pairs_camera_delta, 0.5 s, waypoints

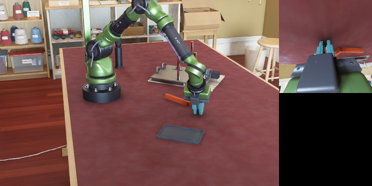R 232 67 1447, 16 69 70, -93 -12 34, 12. Camera 617, -1 -93 -37

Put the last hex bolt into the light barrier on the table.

position x=+0 y=-9 z=-5 rotation rx=+0.1 ry=-0.1 rz=+0.0 grip=+1
